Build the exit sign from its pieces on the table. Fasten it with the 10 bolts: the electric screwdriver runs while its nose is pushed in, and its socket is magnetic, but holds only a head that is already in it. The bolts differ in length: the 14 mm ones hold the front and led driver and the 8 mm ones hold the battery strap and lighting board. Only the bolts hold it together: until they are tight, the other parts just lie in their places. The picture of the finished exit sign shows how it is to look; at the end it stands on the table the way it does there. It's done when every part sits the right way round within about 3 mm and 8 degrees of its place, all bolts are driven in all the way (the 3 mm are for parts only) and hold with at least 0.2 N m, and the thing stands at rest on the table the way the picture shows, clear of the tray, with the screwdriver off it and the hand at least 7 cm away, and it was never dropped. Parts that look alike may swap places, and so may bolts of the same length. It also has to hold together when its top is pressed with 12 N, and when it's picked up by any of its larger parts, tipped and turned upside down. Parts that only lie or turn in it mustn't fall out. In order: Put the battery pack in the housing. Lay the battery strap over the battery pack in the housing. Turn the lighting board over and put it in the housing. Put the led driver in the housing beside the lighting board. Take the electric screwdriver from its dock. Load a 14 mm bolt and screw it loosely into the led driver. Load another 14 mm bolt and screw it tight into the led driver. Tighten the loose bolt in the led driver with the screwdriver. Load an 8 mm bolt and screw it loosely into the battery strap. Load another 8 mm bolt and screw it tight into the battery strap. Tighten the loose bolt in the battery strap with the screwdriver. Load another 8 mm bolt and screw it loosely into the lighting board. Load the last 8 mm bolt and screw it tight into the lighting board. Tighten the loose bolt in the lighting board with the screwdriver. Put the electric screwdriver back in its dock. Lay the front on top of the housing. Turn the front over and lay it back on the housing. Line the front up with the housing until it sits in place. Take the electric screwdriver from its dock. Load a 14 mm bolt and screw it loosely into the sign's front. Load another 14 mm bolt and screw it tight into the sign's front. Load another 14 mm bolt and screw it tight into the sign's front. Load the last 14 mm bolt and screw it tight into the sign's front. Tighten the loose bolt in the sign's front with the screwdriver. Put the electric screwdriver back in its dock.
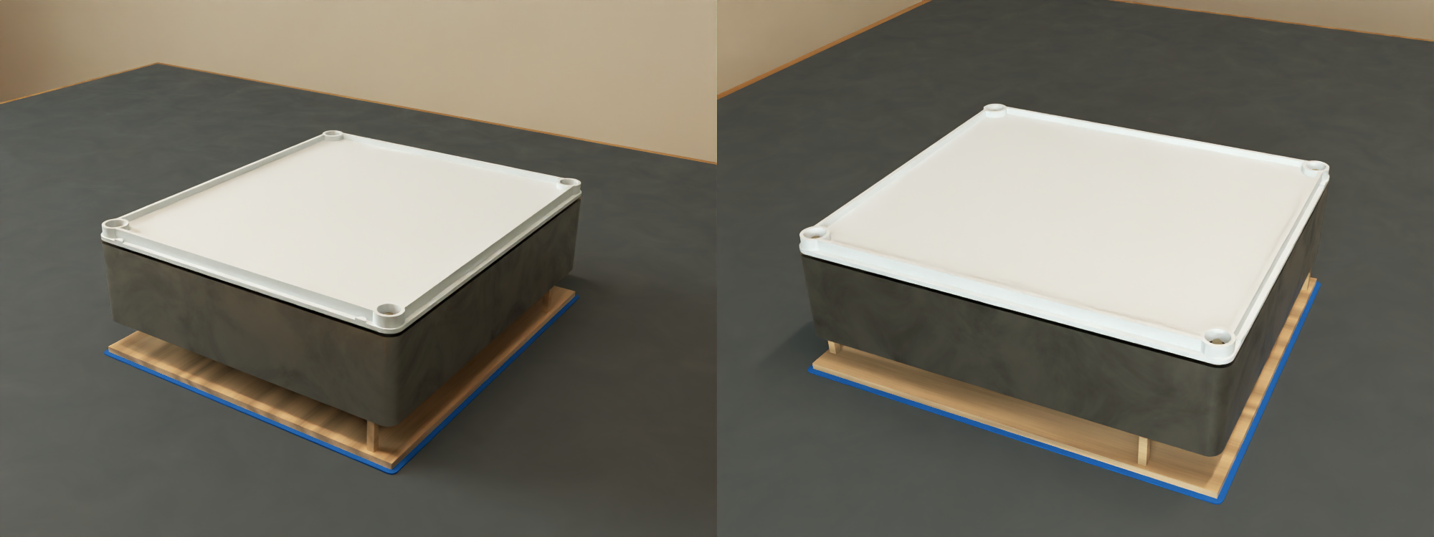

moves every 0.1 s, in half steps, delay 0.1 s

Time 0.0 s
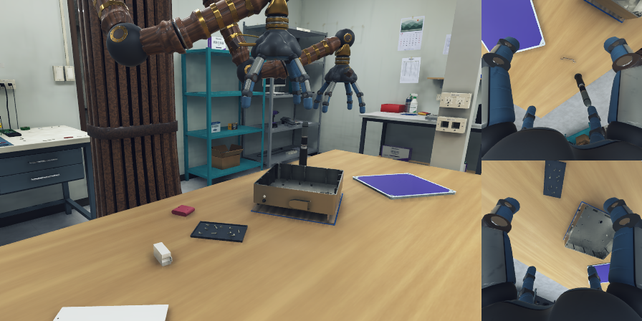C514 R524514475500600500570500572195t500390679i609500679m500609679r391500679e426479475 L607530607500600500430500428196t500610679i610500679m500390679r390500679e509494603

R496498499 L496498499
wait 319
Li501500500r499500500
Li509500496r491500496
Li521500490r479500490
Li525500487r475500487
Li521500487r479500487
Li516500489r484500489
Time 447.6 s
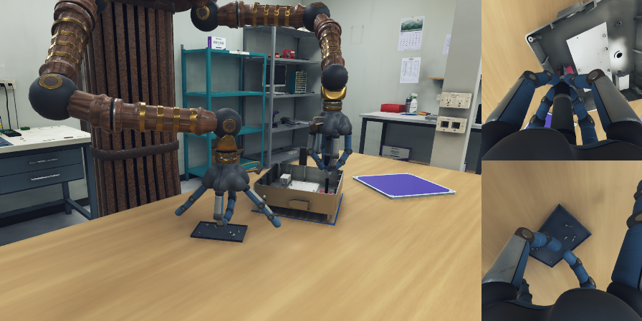C514 R492599462500600500476499403010t500485663i646500657m500515663r356500660e390512446 L575569509502600500400502498023t500521677i519500677m501478677r476501679e573440596

hold
hold
hold
hold
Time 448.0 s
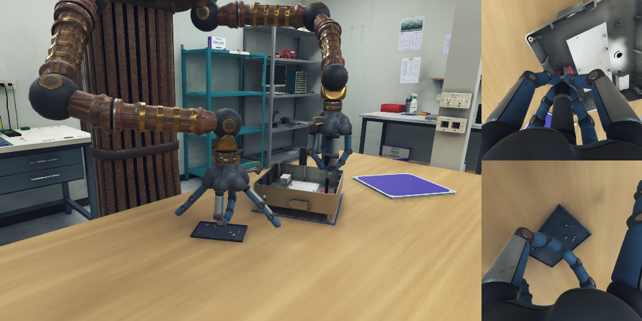C514 R492599462500600500476499403010t500485663i646500657m500515663r356500660e390512446 L575569509502600500400502498023t500521677i519500677m501478677r476501679e573440596

hold
hold
hold
hold
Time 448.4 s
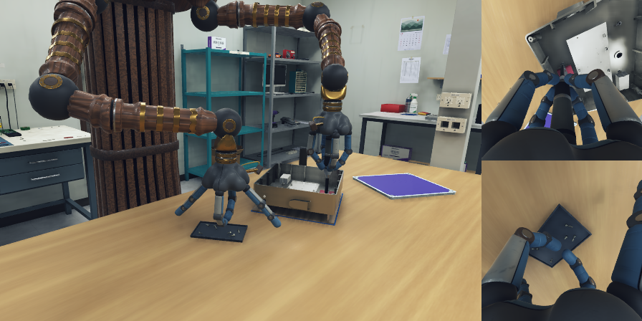C514 R492599462500600500476499403010t500485663i646500657m500515663r356500660e390512446 L575569509502600500400502498023t500521677i519500677m501478677r476501679e573440596

hold
L498500502
L498498502
L496498501
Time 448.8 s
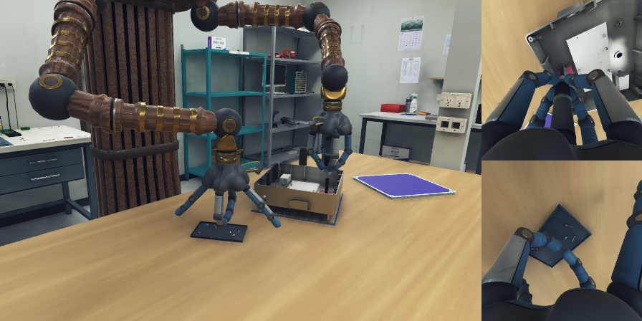C514 R492599462500600500476499403010t500485663i646500657m500515663r356500660e390512446 L575568509502600500400502498023t500521677i519500677m501478677r476501679e573440596

L496498501
hold
L496500499
L496502499
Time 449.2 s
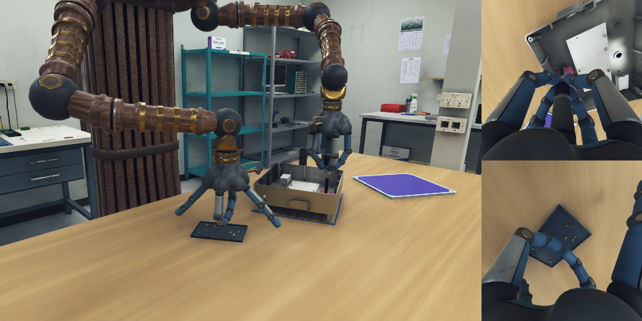C514 R492599462500600500476499403010t500485663i646500657m500515663r356500660e390512446 L575568509502600501400502498023t500521677i519500677m501478678r476501679e573440596

hold
hold
hold
hold
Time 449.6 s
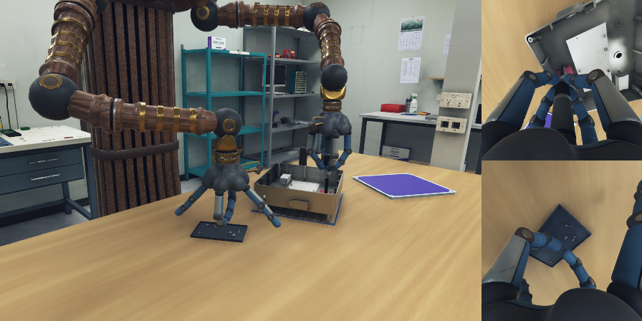C514 R492599462500600500476499403010t500485663i646500657m500515663r356500660e390512446 L574568509502600501400502498023t500521677i519500677m501478678r476500679e573440596

hold
hold
hold
hold
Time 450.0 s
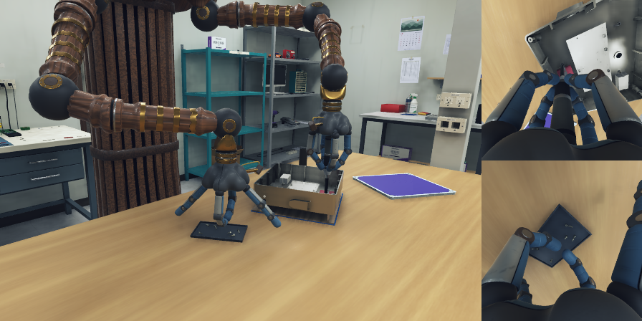C514 R492599462500600500476499403010t500485663i646500657m500515663r356500660e390512446 L574568509502600501400502498023t500521677i519500677m501478677r476500679e573440596

hold
Lm497533476
hold
hold
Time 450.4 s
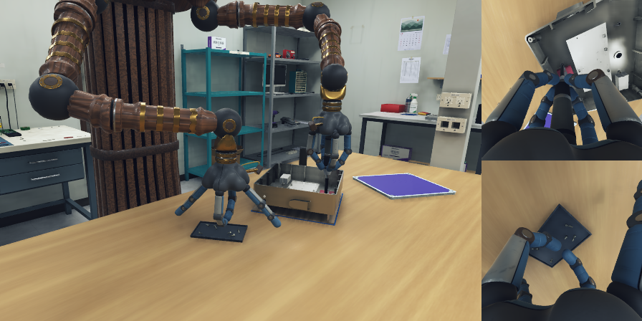C514 R492599462500600500476499403010t500485663i646500657m500515663r356500660e390512446 L574568509502600501400502498023t500521677i519500677m501478677r476501679e573440596

hold
hold
hold
hold
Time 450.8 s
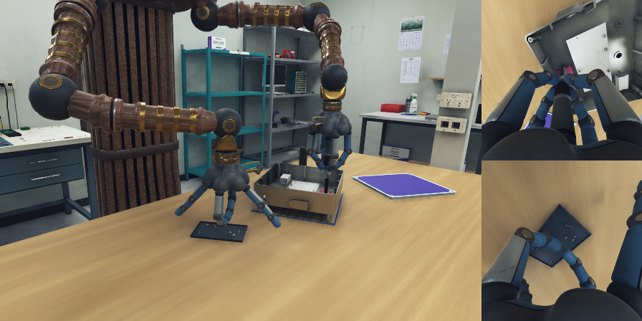C514 R492599462500600500476499403010t500485663i646500657m500515663r356500660e390512446 L574568509502600501400502498023t500521677i519500677m501478678r476501679e573440596

hold
hold
L496500499
L496498499
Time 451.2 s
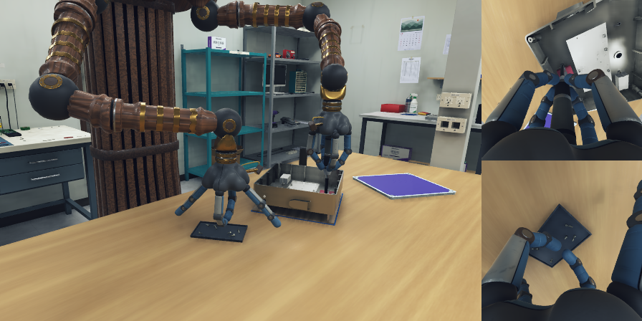C514 R492599462500600500476499403010t500485663i646500657m500515663r356500660e390512446 L574568509502600501400502498023t500521677i519500677m501478678r476501679e573440596

L496500499i468500477
hold
L496502499
L496504499
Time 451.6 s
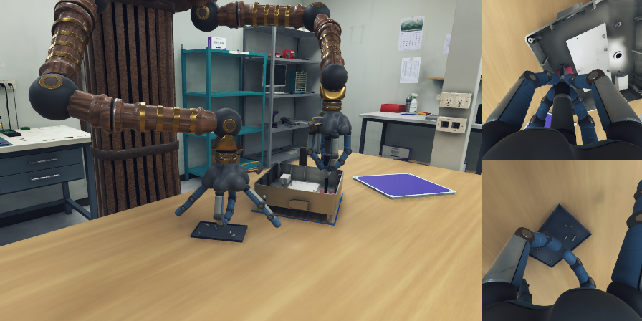C514 R492599462500600500476499403010t500485663i646500657m500515663r356500660e390512446 L574568509502600501400502498023t500521677i519500677m501478678r476501679e573440596

hold
hold
hold
hold
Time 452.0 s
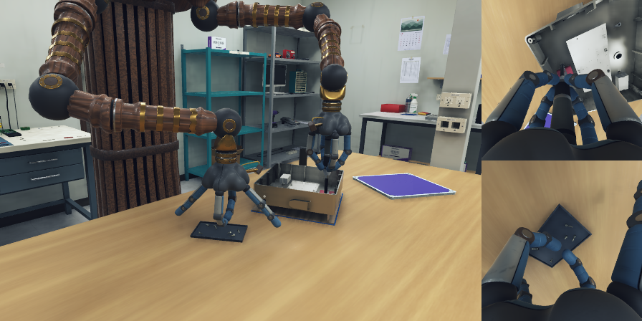C514 R492599462500600500476499403010t500485663i646500657m500515663r356500660e390512446 L574569509502600501400502498023t500521677i519500677m501478678r476501679e573440596

hold
hold
hold
hold
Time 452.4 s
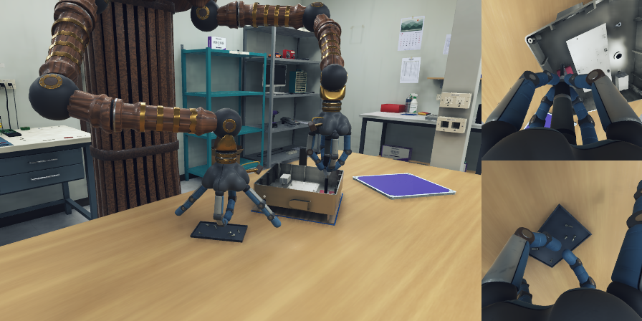C514 R492599462500600500476499403010t500485663i646500657m500515663r356500660e390512446 L574569509502600501400502498023t500521677i519500677m501478678r476501679e573440596

hold
hold
hold
hold
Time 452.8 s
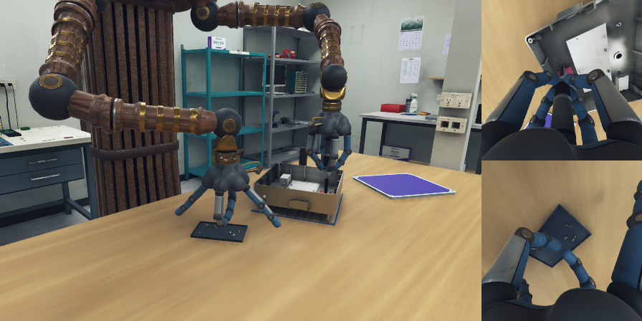C514 R492599462500600500476499403010t500485663i646500657m500515663r356500660e390512446 L574569509502600501400502498023t500521677i519500677m501478678r476501679e573440596

hold
hold
hold
L498504500
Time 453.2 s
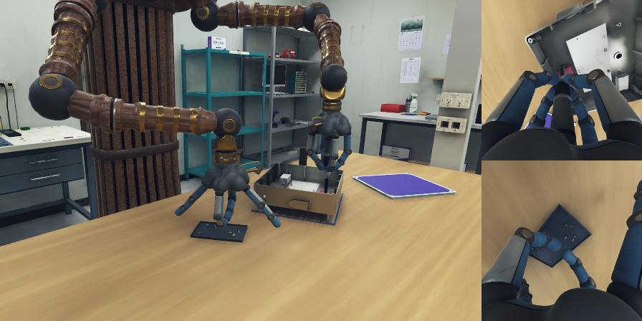C514 R492599462500600500476499403010t500485663i646500657m500515663r356500660e390512446 L574569509502600501400502498023t500521677i519500677m501478677r476501679e573440596

L498506500
L496512501
L496516501m498533477
L498518502
